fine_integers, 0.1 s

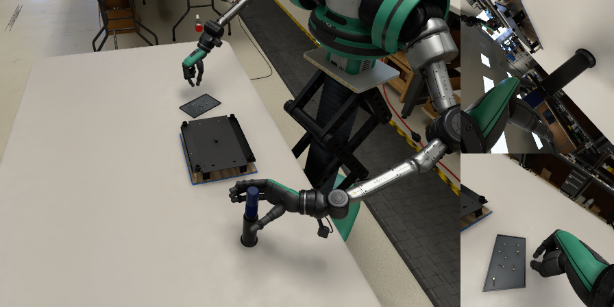R 403 -381 76, 3 20 -98, 99 -15 0, 0, tips 15 37 124, 16 57 125, 6 43 74, -10 40 66, -21 39 60. L 586 321 144, 99 -10 -12, 12 98 16, 96, tips 15 12 123, 21 -106 124, 4 -106 125, -12 -107 122, -28 -104 102. Base. Camera 865 750 819, -36 -64 -68, -88 48 1
40320,-38113,7648,-22722,-19573,-2285,0,1493,3693,12443,1596,5689,12516,603,4338,7392,-975,3987,6600,-2079,3898,5982,58581,32125,14376,2212,16792,515,9600,1495,1223,12299,2070,-10623,12371,383,-10584,12502,-1222,-10698,12157,-2819,-10443,10218,0,0,0

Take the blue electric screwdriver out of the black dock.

40315,-38115,7642,-22716,-19570,-2293,0,1465,3717,12390,1546,5708,12516,586,4354,7360,-982,3994,6556,-2060,3900,5997,61139,31987,14038,2202,16823,539,9600,1495,1255,12255,2076,-10628,12369,378,-10603,12499,-1218,-10717,12152,-2800,-10408,10220,0,-5,-1
